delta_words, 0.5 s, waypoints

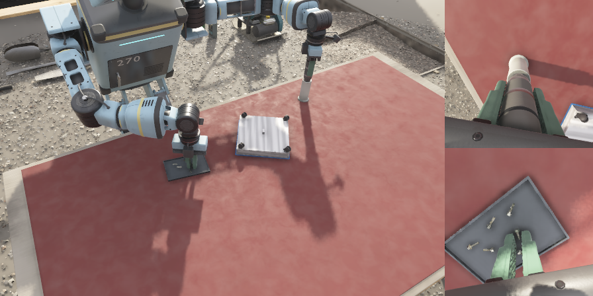R -101 893 836, 1 100 0, 99 -1 -11, 10. L 359 765 1245, 0 100 0, -8 0 -100, 36. Base. Camera 909, 0 70 72, 100 -1 0

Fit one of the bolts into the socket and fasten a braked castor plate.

R down 2 tipaway 0 L right 0 close 36 B500500500
